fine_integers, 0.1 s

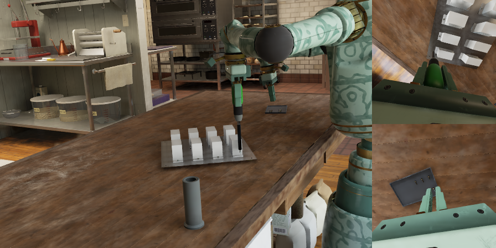R 489 -306 71, -14 -2 -99, -15 99 0, 10. L 370 336 197, 0 1 -100, 57 -82 -1, 34. Base. Camera -202 1546 476, 52 -82 -25, -85 -52 -7
48885,-30600,7095,2243,-29919,126,1000,36973,33604,19655,-29894,-9381,-19,3399,0,0,0

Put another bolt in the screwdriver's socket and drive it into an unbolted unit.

48394,-32317,6052,4575,-30489,161,1000,37079,33499,19161,-29895,-9381,-24,91,-2,2,-1
